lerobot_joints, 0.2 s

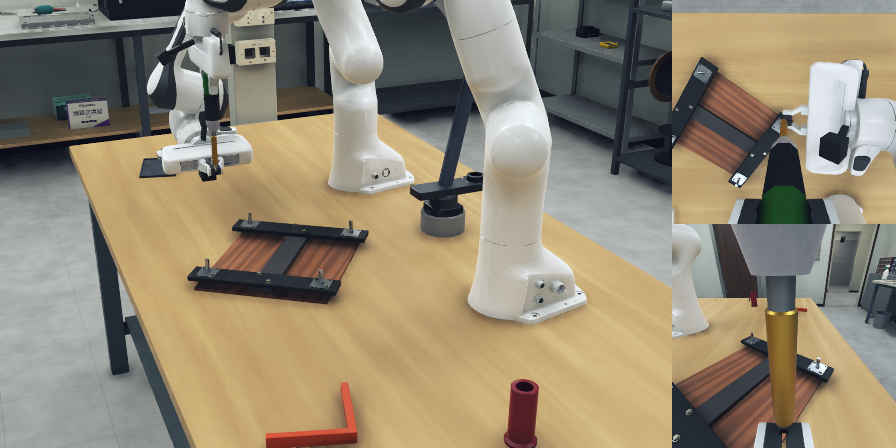R joints -12 19 14 141 86 77 21, 478 -163 159, 0 98 -18, 100 0 0, 3. L joints 32 20 23 91 -10 69 57, 477 -153 347, 3 0 -100, 0 -100 0, 30. Camera 908 1616 789, -34 -86 -39, -93 38 -1
{"right_j1.pos": -12.4, "right_j2.pos": 18.8, "right_j3.pos": 13.6, "right_j4.pos": 141.5, "right_j5.pos": 85.5, "right_j6.pos": 76.5, "right_j7.pos": 21.0, "right_grip.pos": 3, "left_j1.pos": 31.6, "left_j2.pos": 20.3, "left_j3.pos": 23.1, "left_j4.pos": 90.9, "left_j5.pos": -9.7, "left_j6.pos": 69.5, "left_j7.pos": 56.8, "left_grip.pos": 37}

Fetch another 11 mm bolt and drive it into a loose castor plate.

{"right_j1.pos": -11.9, "right_j2.pos": 17.5, "right_j3.pos": 13.6, "right_j4.pos": 141.8, "right_j5.pos": 85.2, "right_j6.pos": 75.0, "right_j7.pos": 22.0, "right_grip.pos": 0, "left_j1.pos": 31.6, "left_j2.pos": 20.5, "left_j3.pos": 23.1, "left_j4.pos": 91.4, "left_j5.pos": -9.8, "left_j6.pos": 68.9, "left_j7.pos": 56.8, "left_grip.pos": 0}
